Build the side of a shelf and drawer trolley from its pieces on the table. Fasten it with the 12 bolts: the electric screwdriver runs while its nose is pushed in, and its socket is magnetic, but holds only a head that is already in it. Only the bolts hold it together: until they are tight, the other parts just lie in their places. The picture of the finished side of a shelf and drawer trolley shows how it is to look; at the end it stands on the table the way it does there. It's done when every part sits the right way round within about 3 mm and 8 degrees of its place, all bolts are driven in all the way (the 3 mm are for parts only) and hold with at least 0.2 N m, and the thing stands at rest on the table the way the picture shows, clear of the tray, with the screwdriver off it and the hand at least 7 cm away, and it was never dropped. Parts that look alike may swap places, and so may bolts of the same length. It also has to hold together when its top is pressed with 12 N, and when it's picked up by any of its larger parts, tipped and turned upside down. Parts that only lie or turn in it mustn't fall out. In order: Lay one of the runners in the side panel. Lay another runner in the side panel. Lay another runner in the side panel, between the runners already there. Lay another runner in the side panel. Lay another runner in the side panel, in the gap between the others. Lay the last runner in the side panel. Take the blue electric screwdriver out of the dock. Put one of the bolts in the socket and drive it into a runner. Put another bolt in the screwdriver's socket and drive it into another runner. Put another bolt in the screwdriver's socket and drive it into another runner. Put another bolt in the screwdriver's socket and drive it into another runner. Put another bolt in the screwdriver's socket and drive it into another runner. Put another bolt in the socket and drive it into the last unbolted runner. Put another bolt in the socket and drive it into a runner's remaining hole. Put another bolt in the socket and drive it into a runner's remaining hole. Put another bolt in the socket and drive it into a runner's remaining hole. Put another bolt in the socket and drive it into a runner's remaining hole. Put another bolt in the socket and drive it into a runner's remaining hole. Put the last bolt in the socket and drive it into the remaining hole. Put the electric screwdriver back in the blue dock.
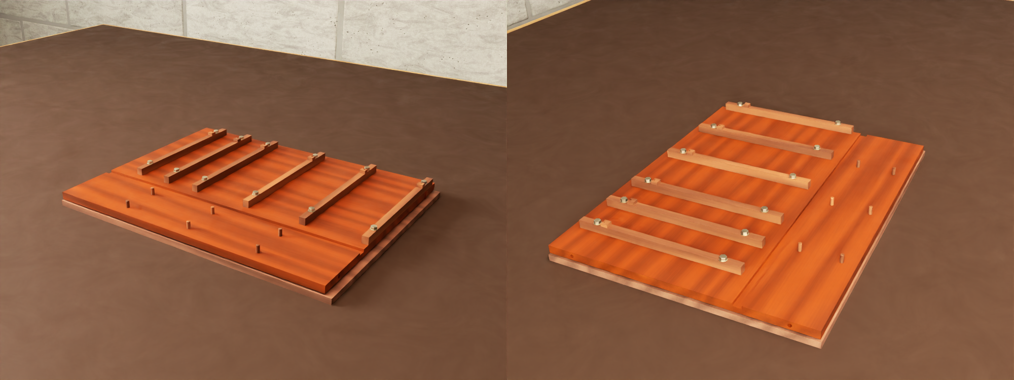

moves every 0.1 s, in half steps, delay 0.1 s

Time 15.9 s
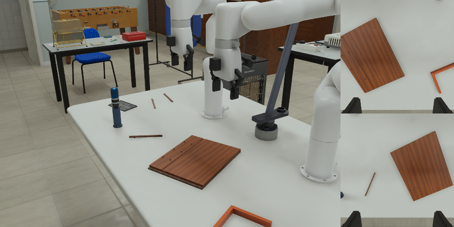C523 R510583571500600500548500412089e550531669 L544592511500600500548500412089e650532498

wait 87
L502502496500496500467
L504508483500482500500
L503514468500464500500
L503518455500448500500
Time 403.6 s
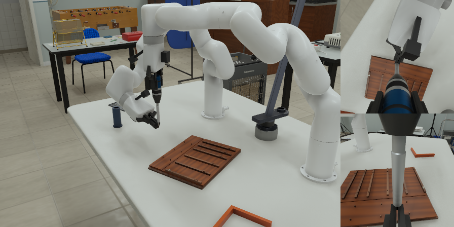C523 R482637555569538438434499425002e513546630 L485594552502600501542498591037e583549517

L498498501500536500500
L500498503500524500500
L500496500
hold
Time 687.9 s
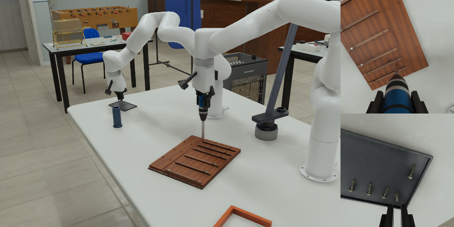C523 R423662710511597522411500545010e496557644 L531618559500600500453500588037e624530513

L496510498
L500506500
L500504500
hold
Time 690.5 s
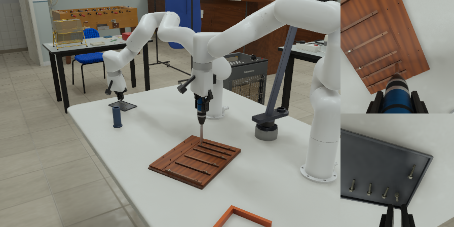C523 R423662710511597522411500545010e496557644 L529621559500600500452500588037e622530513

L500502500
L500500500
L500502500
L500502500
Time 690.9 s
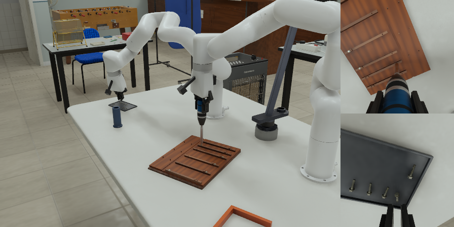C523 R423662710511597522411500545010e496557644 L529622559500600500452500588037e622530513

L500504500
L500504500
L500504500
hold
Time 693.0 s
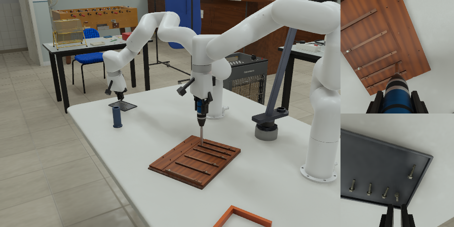C523 R423662710511597522411500545010e496557644 L529623559501600500453500588037e621530514

hold
hold
hold
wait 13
L501498502500500503500
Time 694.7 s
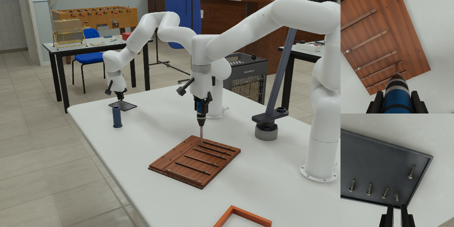C523 R423662710511597522411500545010e496557644 L529623559501600500452500588037e620530514

L503498500
hold
hold
hold
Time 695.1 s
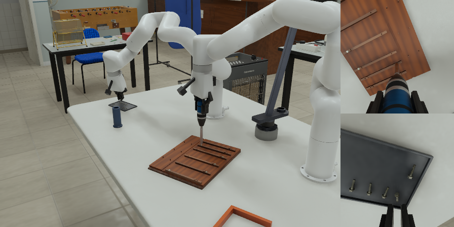C523 R423662710511597522411500545010e496557644 L529623559500600500453500588037e621530514

hold
hold
hold
hold
hold
hold
hold
hold
hold
hold
hold
hold
hold
hold
hold
L502498499
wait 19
L500500500
L500502500
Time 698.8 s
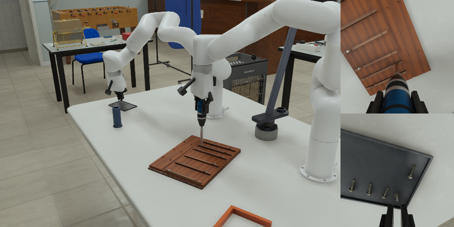C523 R423662710511597522411500545010e496557644 L529623559500600500452500588037e621530513

hold
L500502500
hold
L500498500
hold
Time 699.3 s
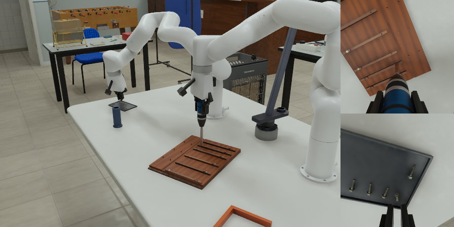C523 R423662710511597522411500545010e496557644 L529624559500600500452500588037e621530514

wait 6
L502500499
L502502499
L504504499
L504506499
L504508499
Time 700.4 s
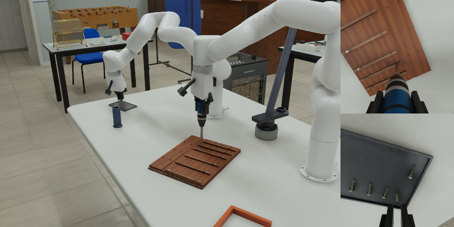C523 R423662710511597522411500545010e496557644 L529624559500600501452499588037e621530513

L504512499
L504512499
L506512498
hold
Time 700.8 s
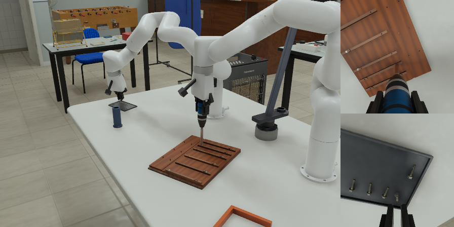C523 R423662710511597522411500545010e496557644 L530624559499600501452499588037e622530513

L504512499
hold
hold
hold
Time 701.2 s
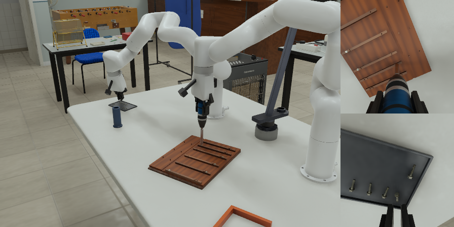C523 R423662710511597522411500545010e496557644 L530625559499600501452499588037e622530513

hold
hold
hold
hold
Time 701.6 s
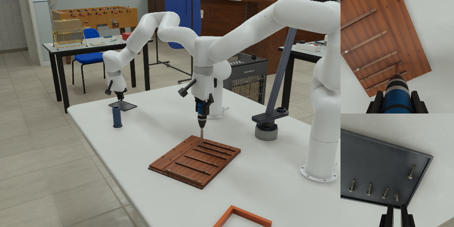C523 R423662710511597522411500545010e496557644 L530625559499600501452499588037e622530513

hold
hold
L503510497
hold
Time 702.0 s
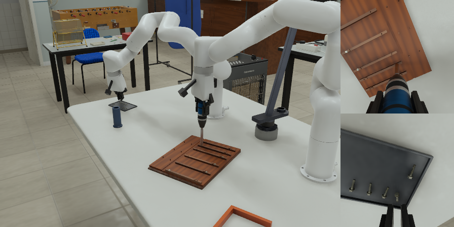C523 R423662710511597522411500545010e496557644 L530625559499600501452499588037e622530513

hold
hold
L504510499
hold
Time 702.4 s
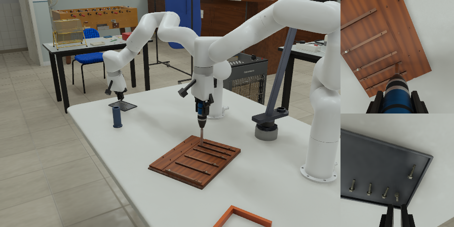C523 R423662710511597522411500545010e496557644 L530625559499600501452499588037e622530513

hold
L504512499
hold
L504512499
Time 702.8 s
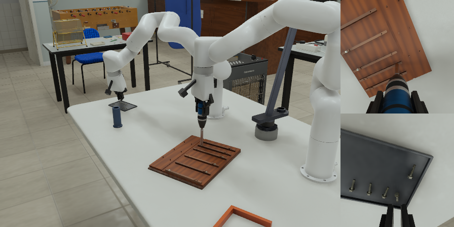C523 R423662710511597522411500545010e496557644 L530625559499600501452499588037e622530513

L504512499
hold
L503512497
L503514497
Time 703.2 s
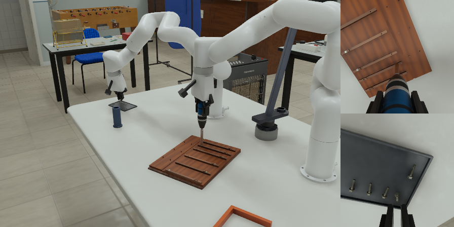C523 R423662710511597522411500545010e496557644 L530625559499600501452499588037e622530513

hold
hold
hold
hold
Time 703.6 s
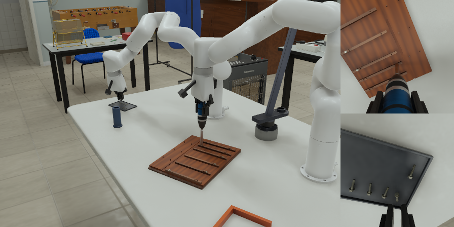C523 R423662710511597522411500545010e496557644 L530626559499600501452499588037e621530513

L506512498
L506514498
hold
hold
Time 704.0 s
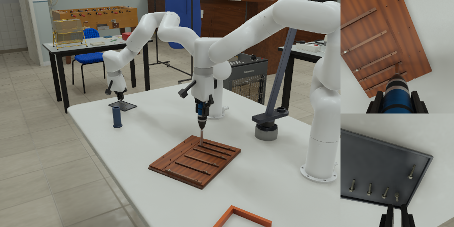C523 R423662710511597522411500545010e496557644 L530626559499600501452499588037e622530513

L504512499
hold
L504514499
hold
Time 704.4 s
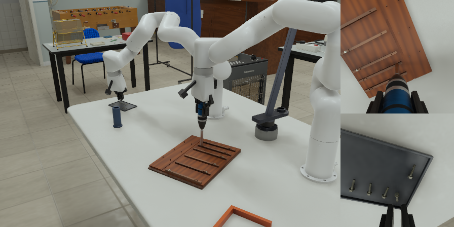C523 R423662710511597522411500545010e496557644 L530626559499600501452499588037e621530513

hold
hold
hold
hold
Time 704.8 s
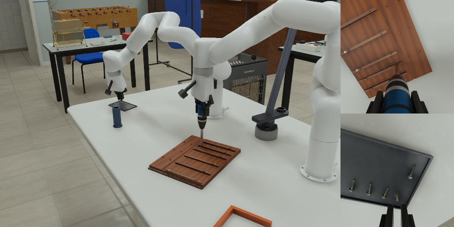C523 R423662710511597522411500545010e496557644 L530626559499600501452499588037e621530514

hold
hold
hold
hold
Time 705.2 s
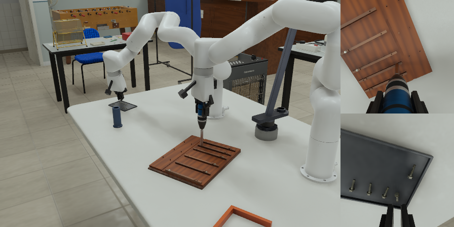C523 R423662710511597522411500545010e496557644 L530626559499600501452499588037e621530514

hold
hold
hold
hold
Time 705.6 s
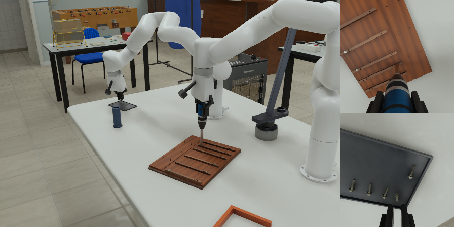C523 R423662710511597522411500545010e496557644 L530626559499600501452499588037e621530514

L504514499
hold
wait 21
R500504500500494500500
R500506500498490501500
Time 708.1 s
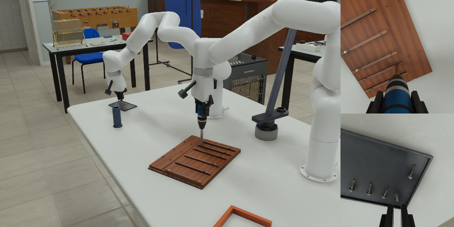C523 R423662710511597522410500544010e496557644 L530626559499600501452499588037e621530514

R500510500
R501508502
R502510499
R500508500
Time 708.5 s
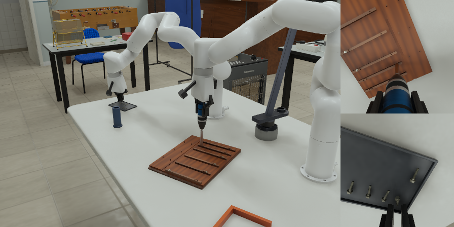C523 R423664710510597522409500541010e496557645 L530626559499600501452499588037e621530514

R500506500
R500506500
hold
R500504500
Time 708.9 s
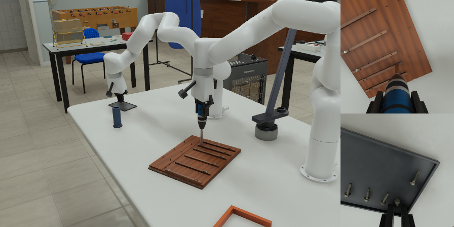C523 R423665710510597522409500541010e495557645 L530626559499600501452499588037e621530514

R500504500
hold
R500500500 L500498500500500500500
hold
hold
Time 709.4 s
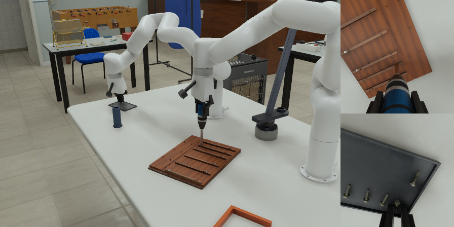C523 R423666710510597522409500541010e495557645 L530626559499600501452499588037e621530514

hold
hold
hold
hold
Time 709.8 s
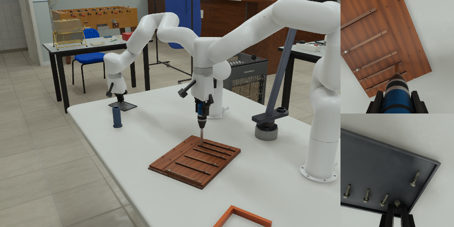C523 R423666710510597522409500541010e495557645 L530625559499600500452499588037e621530514

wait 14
R500500500500500500490
hold
hold
hold
hold
hold
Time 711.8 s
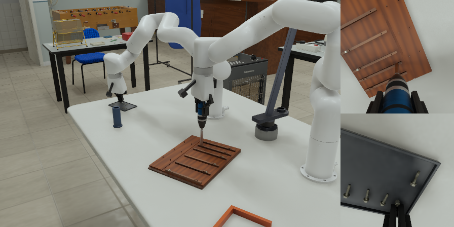C523 R423666710510597522409500541002e495557645 L530625559499600500452499588037e621530514

hold
hold
hold
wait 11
R500490500
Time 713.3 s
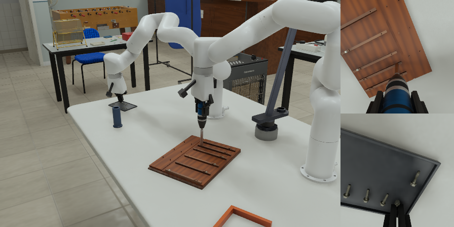C523 R423666710510597522409500541002e495557645 L530625559499600500452499588037e621530514

R502470499
R502450490499496498500
R504438478493492495500
R514436458488488489500
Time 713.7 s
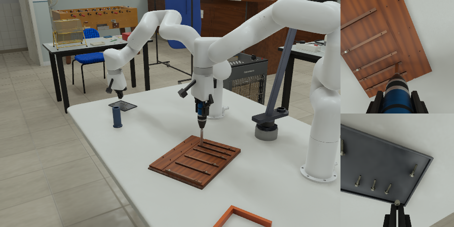C523 R423658709510597521408501539002e498554645 L530625559499600500452499588037e621530514

R522432443487484488500
R529440430485480486500
R532450421482480486500
R534456417482482486500
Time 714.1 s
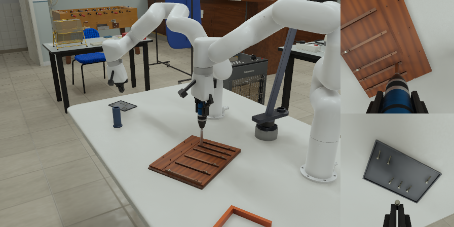C523 R428645696515598513404512526002e507546645 L530625559499600500452499588037e621530514

R534460411482482486500
R534458409482480489500e539476495
R535456410482480489500
R538460413479480489500
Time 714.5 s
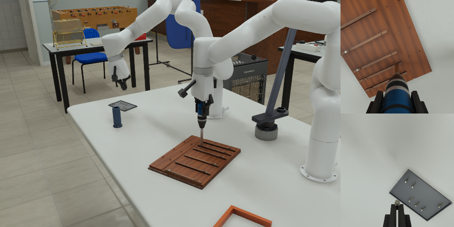C523 R436635675523597503403522509002e518538644 L530625559499600500452499588037e621530514

R538464410479480489500
R538470407481482490500
R536474407481482490500
R535478410479480492500
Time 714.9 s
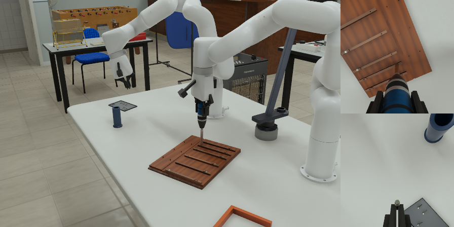C523 R443629659528596494404528494002e524535646 L530625559499600501452499588037e621530514

R537486406479480492500
R538492407479482492500
R536498404478482493500
R531500406479482494500
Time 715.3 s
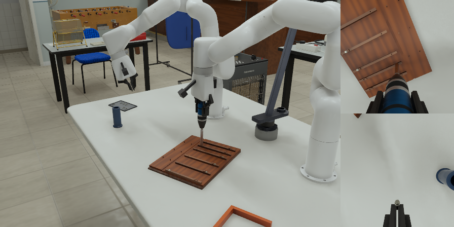C523 R451626639535592484408531476002e529533646 L530625559499600501452499588037e621530514

R531504408479482494500
R532506403478482496500
R533510407478484496500
R536516404476484497500
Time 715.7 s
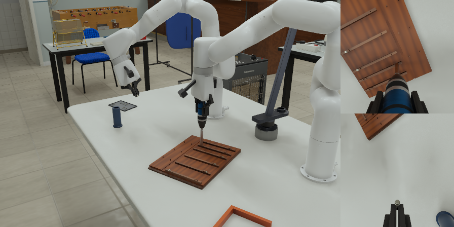C523 R457627619541588475413529459002e531533645 L530625559499600500452499588037e621530514

R537524409476484497500
R537528412476484497500
R537534412476484497500
R537536412477486499500
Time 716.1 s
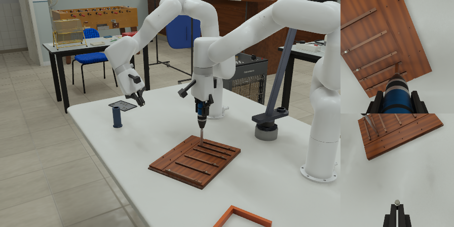C523 R465632599547582466420522444002e530534642 L530625559499600501452499588037e621530514

R537538412477486499500
R535536410476486500500e488512468
R534534411476486500500
R534536414476488500500
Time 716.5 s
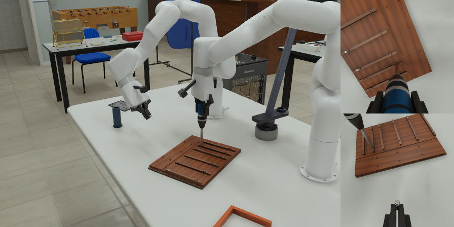C523 R474641577552574458429511431002e526537634 L530625559499600500452499588037e621530514

R534538414477490501500
R541536413480492502500
R552528417487494501500
R560524423493498501500
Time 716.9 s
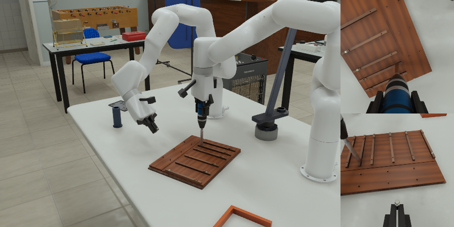C523 R481647561555568452433502426002e523540629 L530625559499600500452499588037e621530514

R565522429
R555528444
R539536460
R530544474e499514472
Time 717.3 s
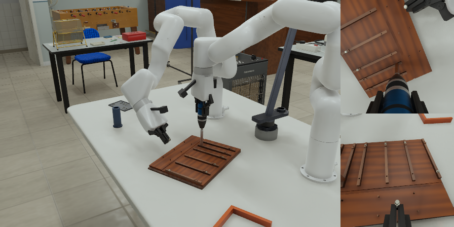C523 R494654547555568451434501425002e524542623 L530625559499600500452499588037e621530514

R521540484498500501500
R511528491
R503514497
hold
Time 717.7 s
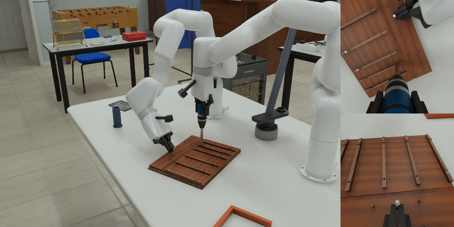C523 R497660544555567451434500425002e524544620 L530625559499600500452499588037e621530514

hold
R500498500
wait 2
R500502500
R500506500
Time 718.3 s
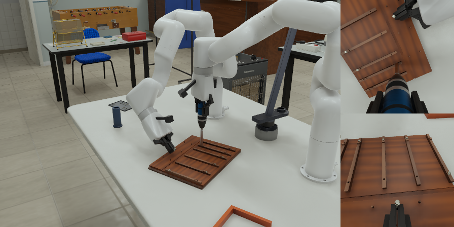C523 R497660544555568451434500425002e524544619 L530625559499600501452499588037e621530514

R500508500
R500510500
R500510500
R500510500
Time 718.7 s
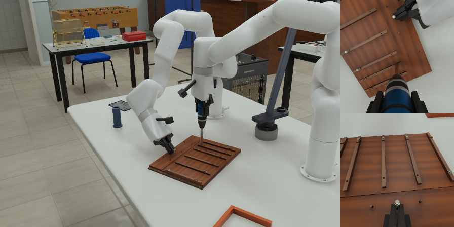C523 R497662544555568451434500425002e523545619 L530625559499600500452499588037e621530514

R500514500
hold
hold
hold
hold
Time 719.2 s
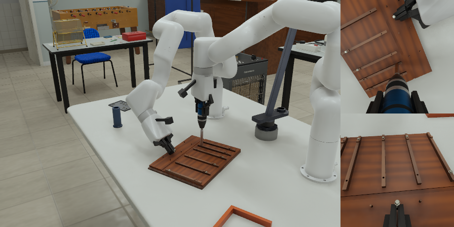C523 R497662544556567451434500425002e523545619 L530625559499600500452499588037e621530514

hold
hold
Re484504509
R500512500
R500510500 L500502500
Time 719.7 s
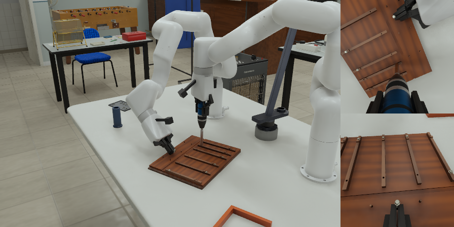C523 R497662544556567451434500425002e522545620 L530625559499600501452499588037e621530514

L498498501
R500508500 L497492500
L497484500
L497468500
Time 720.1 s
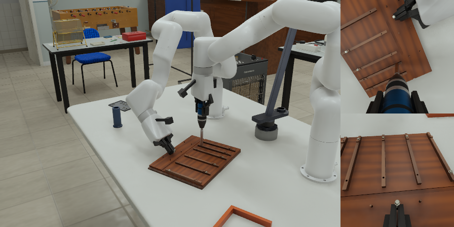C523 R497662544556567451434500425002e521545620 L530625559499600501452499588037e621530514

L497446503
L498450501
L500474500
hold
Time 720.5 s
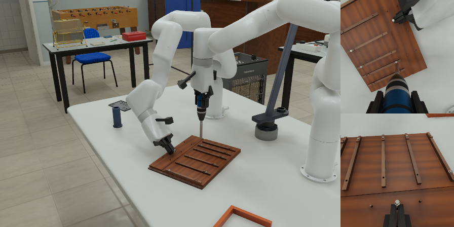C523 R497662544555567451434500425002e521545620 L529616559499600501452499588037e624530513

L500498500
hold
hold
hold
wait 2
